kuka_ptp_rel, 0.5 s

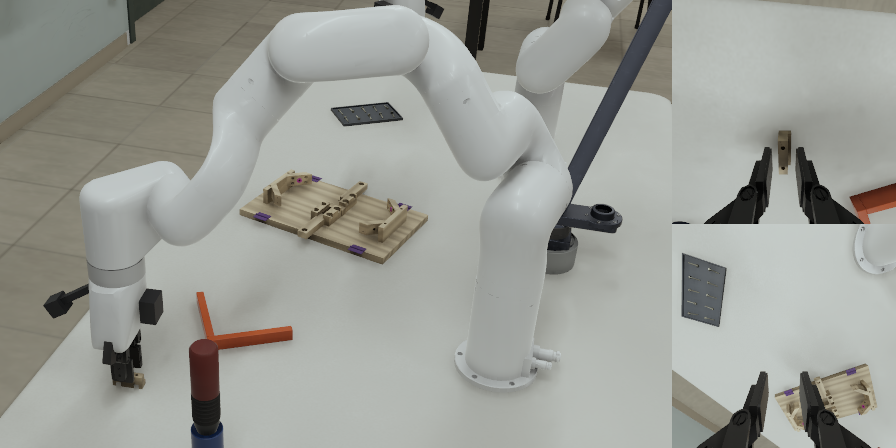R joints -2 -36 4 149 3 68 130, 351 -316 229, 0 0 -100, -77 64 0, 33. L joints 14 36 -39 108 31 47 -37, 571 527 46, 0 0 -100, 7 -100 0, 24. Camera 65 1464 896, 19 -84 -51, -97 -24 4

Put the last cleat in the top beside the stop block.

L: PTP_REL {A1 -0.27, A2 0.78, A3 0.70, A4 0.61, A5 0.85, A6 -1.86, A7 -0.10}
L: GRIP(0.4)
